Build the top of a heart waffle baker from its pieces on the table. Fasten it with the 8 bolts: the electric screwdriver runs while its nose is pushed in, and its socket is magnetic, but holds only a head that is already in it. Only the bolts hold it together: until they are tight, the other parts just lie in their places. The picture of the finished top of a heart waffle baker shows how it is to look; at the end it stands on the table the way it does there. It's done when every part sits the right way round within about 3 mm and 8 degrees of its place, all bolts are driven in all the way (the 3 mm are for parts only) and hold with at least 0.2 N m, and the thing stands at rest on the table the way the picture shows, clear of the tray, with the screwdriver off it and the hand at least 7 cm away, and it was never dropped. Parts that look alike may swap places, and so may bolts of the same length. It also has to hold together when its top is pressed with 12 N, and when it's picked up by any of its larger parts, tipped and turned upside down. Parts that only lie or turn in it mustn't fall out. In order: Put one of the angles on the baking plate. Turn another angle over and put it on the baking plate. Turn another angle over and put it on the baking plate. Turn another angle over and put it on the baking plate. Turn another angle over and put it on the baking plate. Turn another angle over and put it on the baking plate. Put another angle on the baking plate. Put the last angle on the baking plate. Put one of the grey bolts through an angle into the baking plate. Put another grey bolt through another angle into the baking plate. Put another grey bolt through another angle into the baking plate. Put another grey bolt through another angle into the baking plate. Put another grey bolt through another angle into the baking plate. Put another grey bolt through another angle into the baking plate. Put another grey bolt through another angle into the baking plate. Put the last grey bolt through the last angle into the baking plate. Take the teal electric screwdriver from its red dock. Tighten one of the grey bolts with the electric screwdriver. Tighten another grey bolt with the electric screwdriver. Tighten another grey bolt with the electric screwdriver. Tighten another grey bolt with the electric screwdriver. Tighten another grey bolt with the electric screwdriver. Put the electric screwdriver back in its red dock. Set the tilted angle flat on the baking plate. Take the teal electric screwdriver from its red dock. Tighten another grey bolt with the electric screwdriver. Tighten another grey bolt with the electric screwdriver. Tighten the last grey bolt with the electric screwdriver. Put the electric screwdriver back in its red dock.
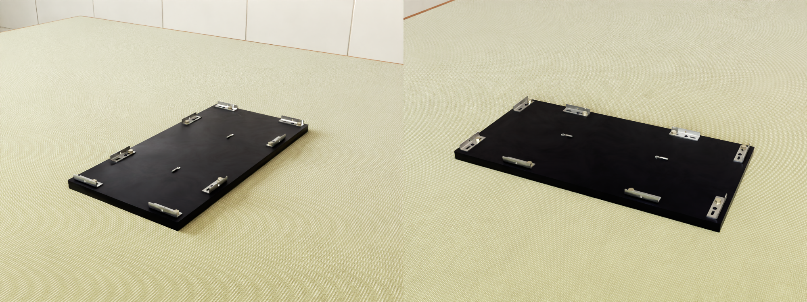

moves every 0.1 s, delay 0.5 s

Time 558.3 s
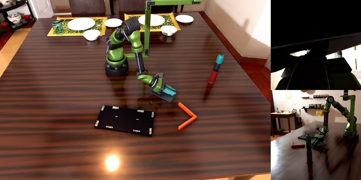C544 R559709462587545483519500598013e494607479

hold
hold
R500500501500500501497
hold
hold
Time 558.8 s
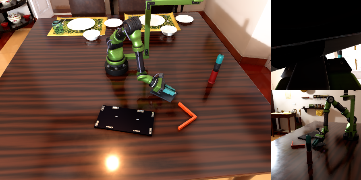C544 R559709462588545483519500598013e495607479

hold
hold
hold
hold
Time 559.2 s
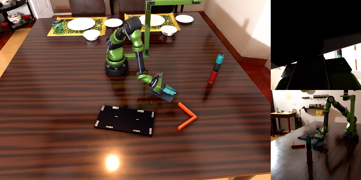C544 R559709462587546483519500598006e495607479

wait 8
R500498499
R499494499
R497486498500500501500
R492480495501500503500
R481482490502499507500
R471487486502499510500
R462494481502500513500
R456500479503500516500
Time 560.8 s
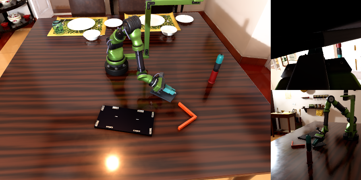C544 R559708462587546483519500598006e494605480

R452503479503500517500
R451504480503500517500
R450504481504500517500
R450504483504500517500
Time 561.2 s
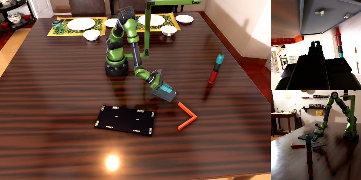C544 R551700458582555484519500598006e486596488

R450503485503500517500
R449502487503500517500
R448502488504499517500
R447502489504499517500
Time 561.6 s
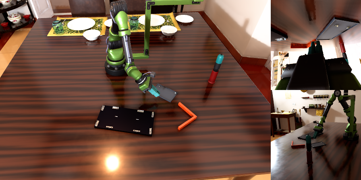C544 R530701449566574487518501598006e478591493

R447502491504500517500e507503497
R447502492503500517500
R447502493503499517500
R447502494504499517500
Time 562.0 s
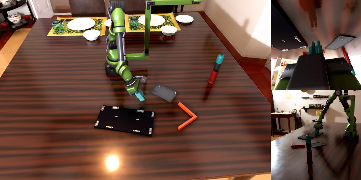C544 R507702442545589491519501598006e476590495

R450502497503500516500
R456503499503500514500
R467507499502499510500
R479511500501499507500
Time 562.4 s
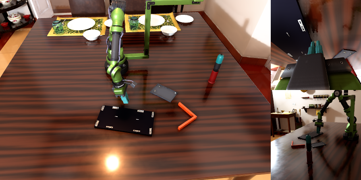C544 R483703437521598495518501598006e478591494

R490510500
R498507500
R500503500
hold
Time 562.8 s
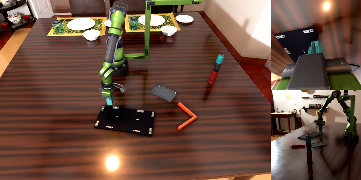C544 R463703435500600500518500598006e480593490

hold
hold
hold
hold
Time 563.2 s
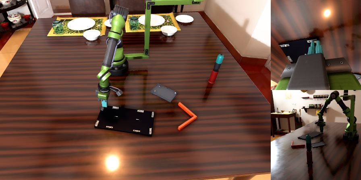C544 R455707435491600501517500599006e480596486

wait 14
R500501500
R500502500
R500503500
R500503500
R500503500
R500503500
hold
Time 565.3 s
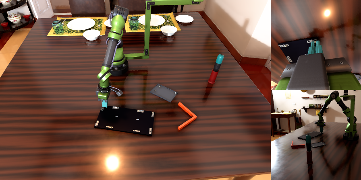C544 R455708435491600501517500599006e480596486

R500502500
R500502500
R500502501
R500502501
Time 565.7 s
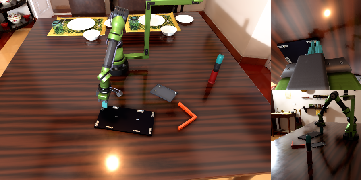C544 R455709435491600501517500599006e480596485

R500503500
hold
hold
R500502500
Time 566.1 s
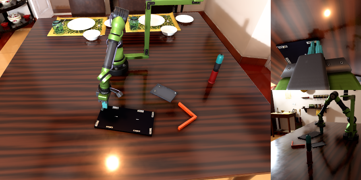C544 R455710435491600501517500599006e480597485

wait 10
R500501500500501500504
hold
hold
R500500501
R500498501500500501540
R500497500500500501540
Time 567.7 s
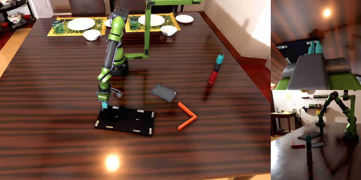C544 R455710435491600501517500599006e480597484

R500497499500500500536
R500498499
R500499500
hold
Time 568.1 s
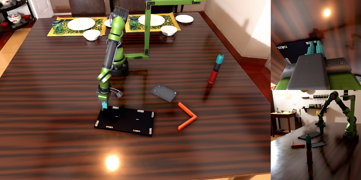C544 R455710435491600501518500598017e480597485

hold
hold
hold
hold
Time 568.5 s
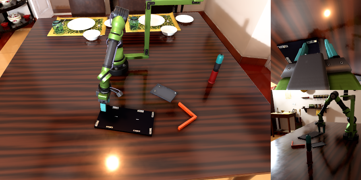C544 R455709435491600501518500598061e481596485

hold
hold
hold
hold
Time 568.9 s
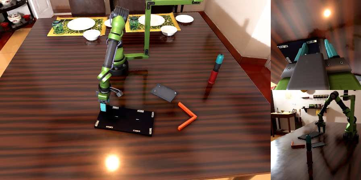C544 R455709435491600501518500598061e481596485

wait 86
R500500500500500500495
R500500500500500498500
R500499500499500494500
R500499500498500487500
R501500501497499480500
R500498501496500476495
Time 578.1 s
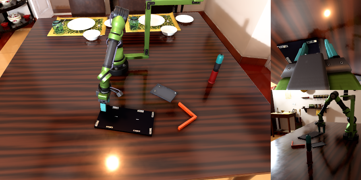C544 R455709435491600501518500598061e481596485

R499497500495500476500
R499497499496500482495
R500498499498500489500
R500499499499499495495
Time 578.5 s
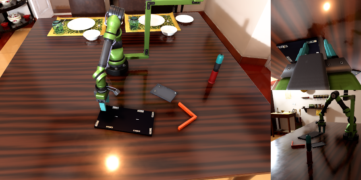C544 R455709435505600499517500598056e475595485

hold
R500500500500500500495
hold
R500500500500500500495
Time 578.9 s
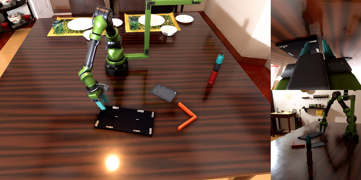C544 R455708436533594494518500598046e460595484

hold
R500502500500500500495
R501504500
R501503500500500500495
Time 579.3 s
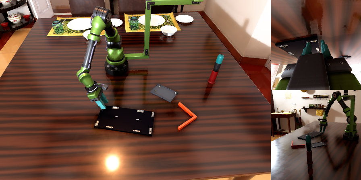C544 R455708435538592493517500599036e458596484

hold
hold
hold
hold
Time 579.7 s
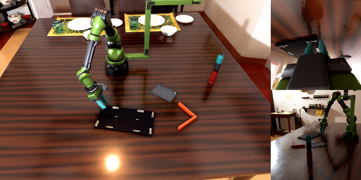C544 R455708435538592493517500599026e458596484

R499500500
R499499500500500500503
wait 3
R500500500500500500495
hold
hold
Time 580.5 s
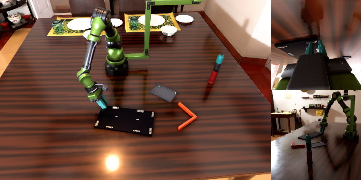C544 R455708435538592493517500599021e458596483

R500500500500500500505
hold
hold
hold
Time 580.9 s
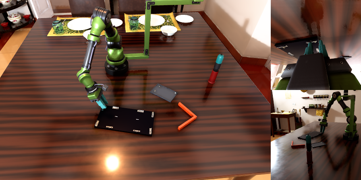C544 R455708435538592493517500599024e458596483

R500500500500500500495
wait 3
R500500500500500500496
R500500500500500500496
R500500500500500500497
hold
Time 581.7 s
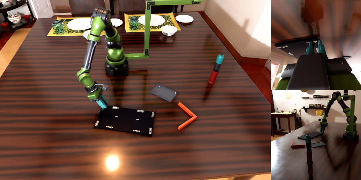C544 R455708435538592493517500599019e458596483

R500500500500500500497
hold
hold
hold
